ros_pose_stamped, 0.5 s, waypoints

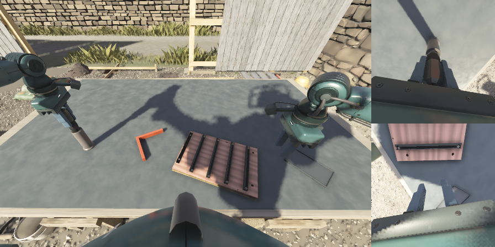R 383 -307 152, 0 0 -100, 99 -15 0, 34. L 506 443 158, 0 -1 -100, -98 -19 0, 30. Base. Head 0 43. Camera 113 0 510, 73 0 -68, 0 -100 0
right_pose: {position: {x: 0.3831, y: -0.3067, z: 0.1516}, orientation: {x: 0.757, y: 0.653, z: 0.001, w: 0.000}}
right_gripper: {position: 0.0335}
left_pose: {position: {x: 0.5059, y: 0.4429, z: 0.1579}, orientation: {x: 0.770, y: -0.638, z: 0.002, w: 0.002}}
left_gripper: {position: 0.0297}
base: {forward: 0.0000, left: 0.0000, turn_left: 0.000}
head: {pan: 0.002, tilt: 0.749}

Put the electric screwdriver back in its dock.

right_pose: {position: {x: 0.3828, y: -0.3066, z: 0.1516}, orientation: {x: 0.758, y: 0.653, z: 0.001, w: 0.000}}
left_pose: {position: {x: 0.5057, y: 0.4431, z: 0.1528}, orientation: {x: 0.771, y: -0.637, z: 0.002, w: 0.001}}
left_gripper: {position: 0.0000}
base: {forward: 0.0000, left: -0.0002, turn_left: 0.000}
head: {pan: 0.000, tilt: 0.749}
